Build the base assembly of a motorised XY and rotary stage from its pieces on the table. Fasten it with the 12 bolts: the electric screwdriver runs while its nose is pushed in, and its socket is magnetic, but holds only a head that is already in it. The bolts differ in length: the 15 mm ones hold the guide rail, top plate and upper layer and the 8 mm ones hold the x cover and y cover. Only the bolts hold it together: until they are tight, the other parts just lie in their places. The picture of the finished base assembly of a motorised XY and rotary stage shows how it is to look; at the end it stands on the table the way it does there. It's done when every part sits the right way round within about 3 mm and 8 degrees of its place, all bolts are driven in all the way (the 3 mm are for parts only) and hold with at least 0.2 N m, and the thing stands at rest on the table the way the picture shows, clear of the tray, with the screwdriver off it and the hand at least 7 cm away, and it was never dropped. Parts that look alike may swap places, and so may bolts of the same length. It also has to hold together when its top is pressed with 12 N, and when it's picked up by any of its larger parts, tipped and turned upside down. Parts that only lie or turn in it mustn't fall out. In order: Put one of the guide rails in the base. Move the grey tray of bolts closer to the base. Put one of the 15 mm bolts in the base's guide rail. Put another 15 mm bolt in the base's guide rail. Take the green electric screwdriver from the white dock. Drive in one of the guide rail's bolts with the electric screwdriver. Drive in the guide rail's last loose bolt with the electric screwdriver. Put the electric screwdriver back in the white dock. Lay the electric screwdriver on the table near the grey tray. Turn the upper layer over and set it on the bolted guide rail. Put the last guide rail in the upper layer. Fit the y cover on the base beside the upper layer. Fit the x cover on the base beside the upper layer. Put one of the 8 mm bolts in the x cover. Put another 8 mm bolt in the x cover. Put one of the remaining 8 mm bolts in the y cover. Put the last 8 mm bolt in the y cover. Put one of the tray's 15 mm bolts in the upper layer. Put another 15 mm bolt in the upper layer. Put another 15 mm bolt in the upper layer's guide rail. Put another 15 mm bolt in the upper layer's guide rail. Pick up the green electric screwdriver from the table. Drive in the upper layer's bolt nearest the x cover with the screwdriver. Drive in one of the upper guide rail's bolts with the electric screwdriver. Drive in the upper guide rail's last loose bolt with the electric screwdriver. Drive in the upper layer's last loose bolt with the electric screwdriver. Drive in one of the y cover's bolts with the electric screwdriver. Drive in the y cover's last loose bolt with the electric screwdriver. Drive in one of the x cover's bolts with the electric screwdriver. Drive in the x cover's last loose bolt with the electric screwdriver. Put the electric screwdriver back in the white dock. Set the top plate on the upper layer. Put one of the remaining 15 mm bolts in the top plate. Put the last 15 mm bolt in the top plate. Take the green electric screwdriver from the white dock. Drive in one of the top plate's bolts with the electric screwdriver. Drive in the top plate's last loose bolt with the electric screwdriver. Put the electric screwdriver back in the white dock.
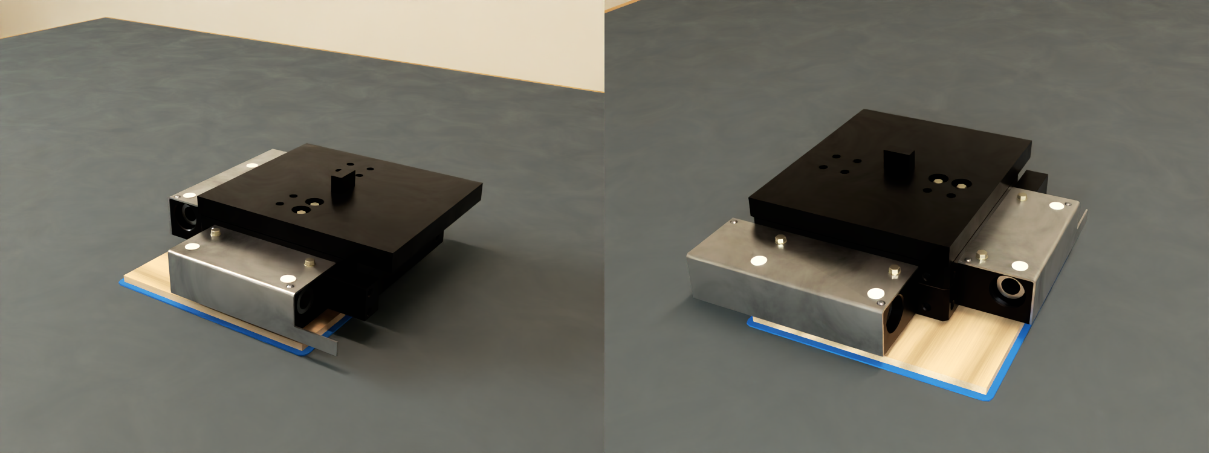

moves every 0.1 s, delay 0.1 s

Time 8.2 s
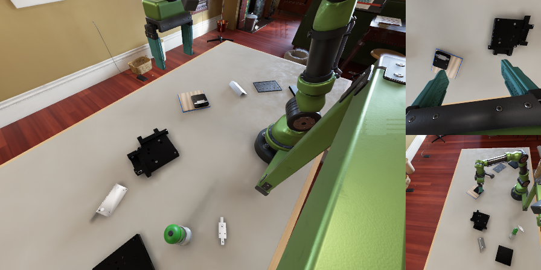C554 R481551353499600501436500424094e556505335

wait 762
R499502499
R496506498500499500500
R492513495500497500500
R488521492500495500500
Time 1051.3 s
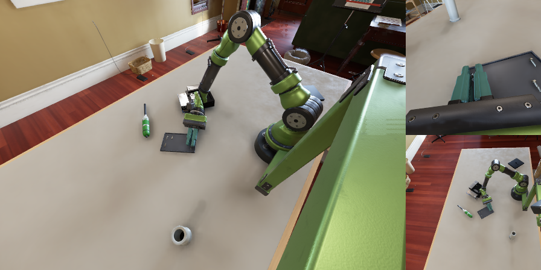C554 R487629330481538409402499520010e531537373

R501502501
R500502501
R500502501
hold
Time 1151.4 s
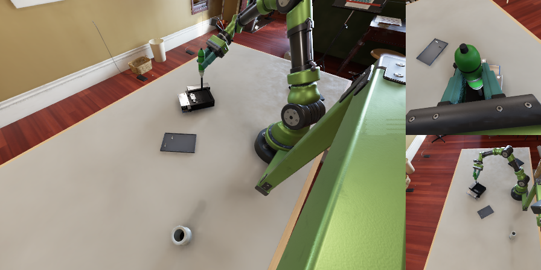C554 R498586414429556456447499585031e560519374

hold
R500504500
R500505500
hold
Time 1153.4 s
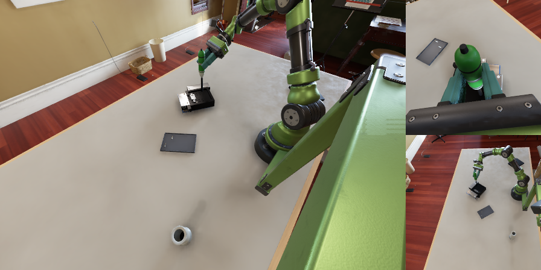C554 R498587414429555456447499585031e559519374

hold
hold
hold
hold
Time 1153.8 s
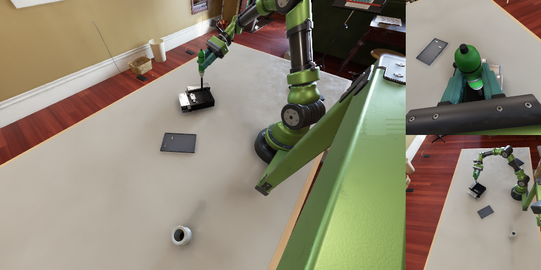C554 R498587414429555456447499585031e560519374

hold
hold
hold
hold
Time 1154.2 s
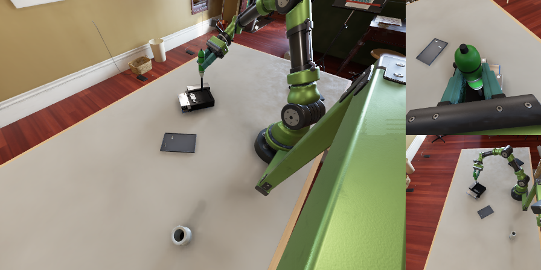C554 R498587414429555456447499585031e560519374

hold
hold
hold
hold
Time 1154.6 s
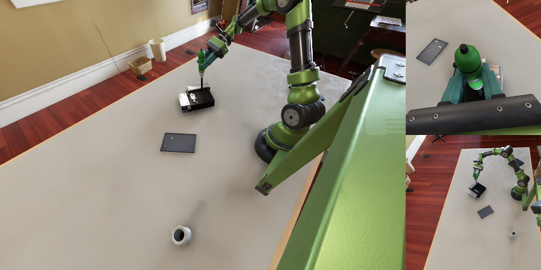C554 R498587414429555456447499585031e560519374

hold
hold
hold
hold
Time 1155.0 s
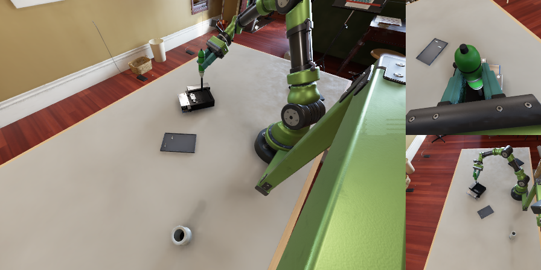C554 R498587414429555456447499585031e560519374

hold
hold
hold
hold
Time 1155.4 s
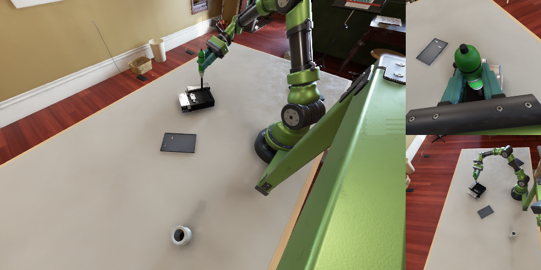C554 R498587414429555456447499585031e560519374

hold
hold
hold
hold
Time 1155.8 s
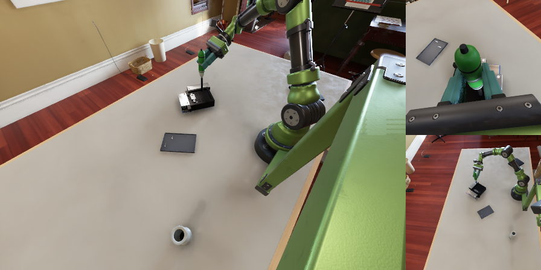C554 R498587414429555456447499585031e560519374

hold
hold
hold
hold
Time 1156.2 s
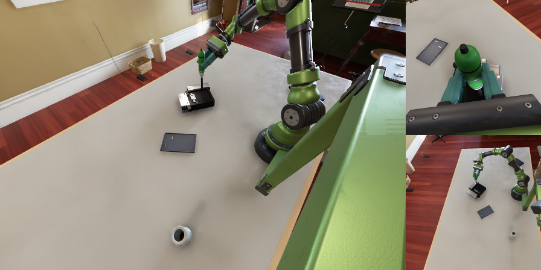C554 R498587414429555456447499585031e560519374

hold
hold
hold
hold
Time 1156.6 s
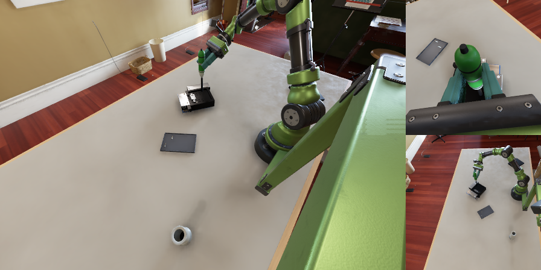C554 R498587414429555456447499585031e559519374

hold
hold
hold
hold
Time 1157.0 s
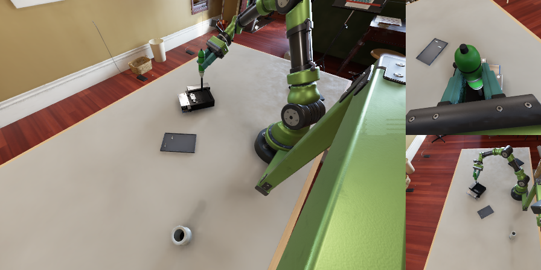C554 R498587414429555456447499585031e559519374

hold
hold
hold
hold
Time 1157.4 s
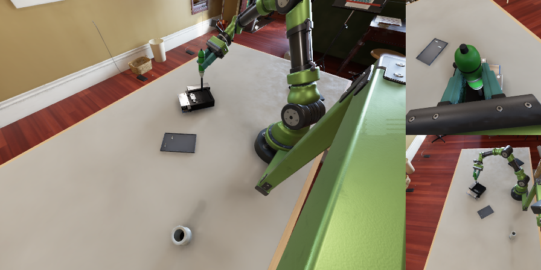C554 R498587414429555456447499585031e559519374

hold
hold
hold
hold
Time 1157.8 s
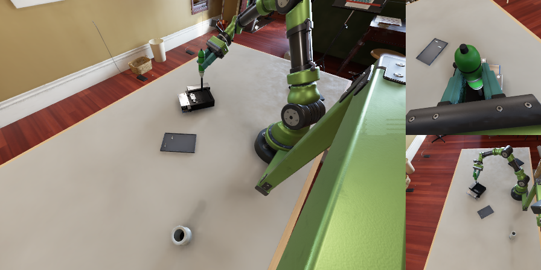C554 R498587414429555456447499585031e559519374

hold
hold
hold
hold
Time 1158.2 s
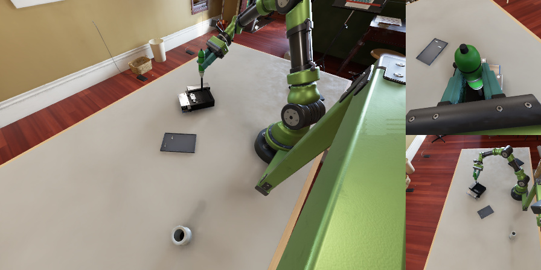C554 R498587414429555456447499585031e559519374

hold
hold
hold
hold
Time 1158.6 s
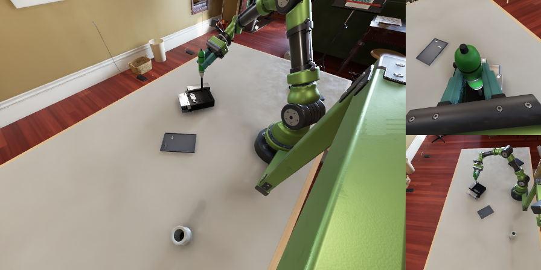C554 R498587414429555456447499585031e559519374

hold
hold
hold
hold
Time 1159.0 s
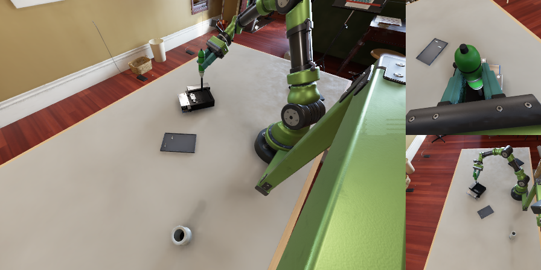C554 R498587414429555456447499585031e559519374

hold
hold
hold
hold
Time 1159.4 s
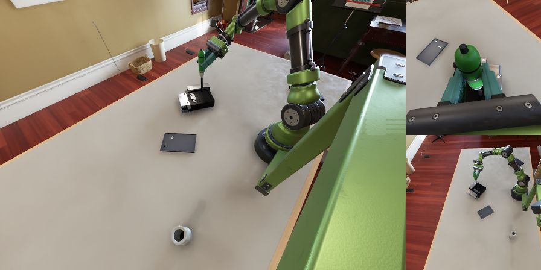C554 R498587414429555456447499585031e559519374

hold
hold
hold
hold
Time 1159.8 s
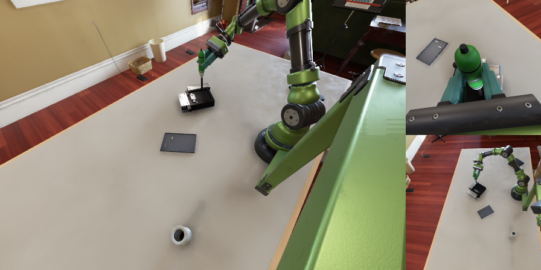C554 R498587414429555456447499585031e559519374

hold
hold
hold
hold
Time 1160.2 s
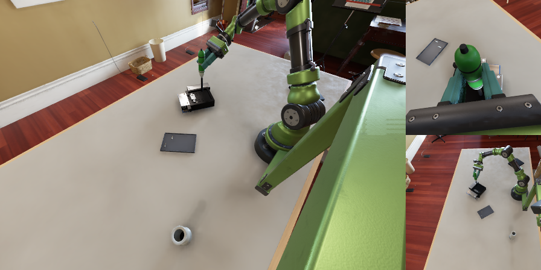C554 R498587414429555456447499585031e559519374

hold
hold
hold
hold
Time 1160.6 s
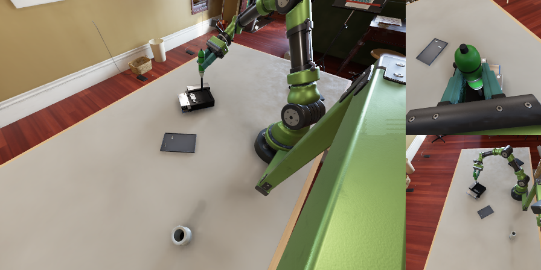C554 R498587414429555456447499585031e559519374

hold
hold
hold
hold
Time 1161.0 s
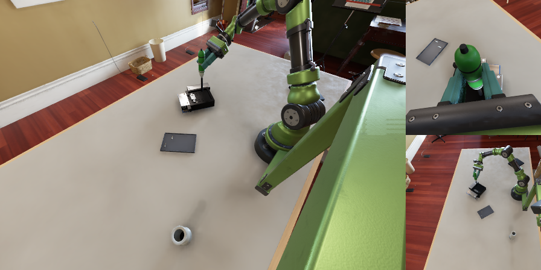C554 R498587414429555456447499585031e559519374

hold
hold
hold
hold
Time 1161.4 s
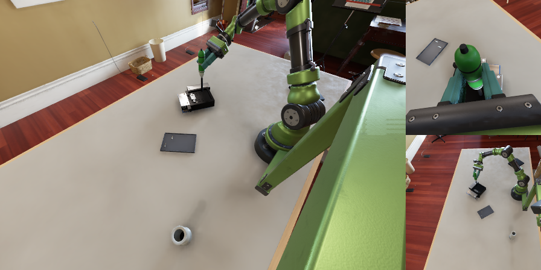C554 R498587414429555456447499585031e559519374

hold
hold
hold
hold
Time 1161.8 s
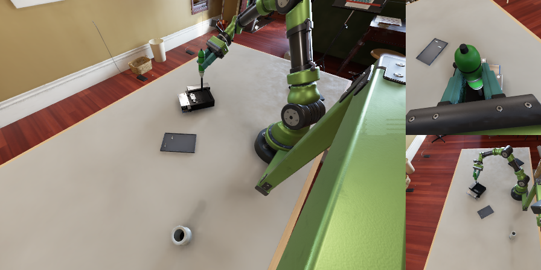C554 R498587414429555456447499585031e559519374

hold
hold
hold
hold
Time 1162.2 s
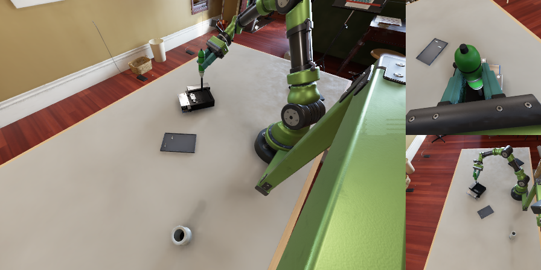C554 R498587414429555456447499585031e559519374

hold
hold
hold
R500503499
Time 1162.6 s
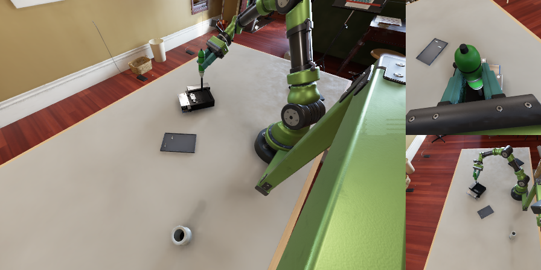C554 R498587414429555456447499585031e559519374

R500501499
R500497500
R500493499
R498489497500500500500
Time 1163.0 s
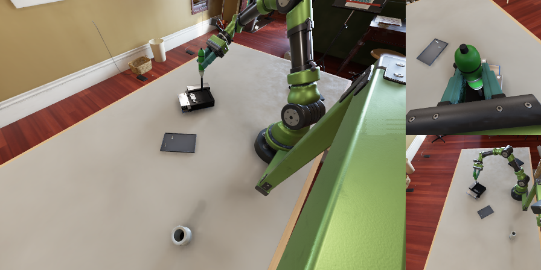C554 R498586414429556456447499585031e560519374

R494485495
R487486489
R481487483500500501500
R477489480
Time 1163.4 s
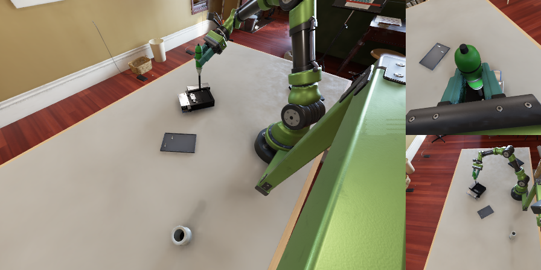C554 R494581410430556456447499585031e559517370

R476491479
R481493483
R488495490
R494497495
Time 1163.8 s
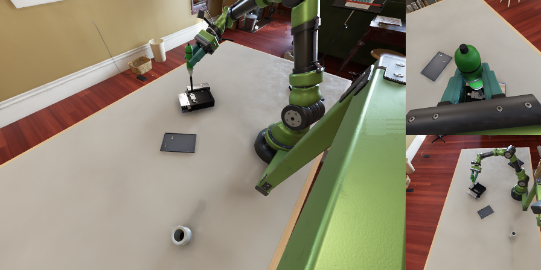C554 R485577403429555456447499585031e557514365

hold
hold
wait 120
R500501501499500500500
R499503502498500499500
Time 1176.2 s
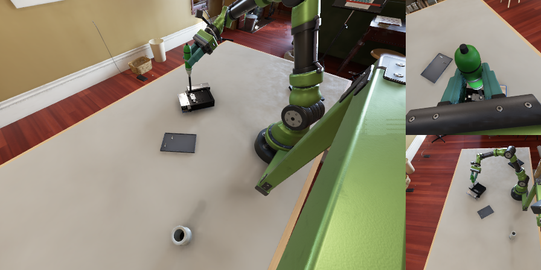C554 R484577402429555456447499585031e557513364

R498505504497500497500
R497507505497500496500
R497507504497500496500
R498506503497500497500
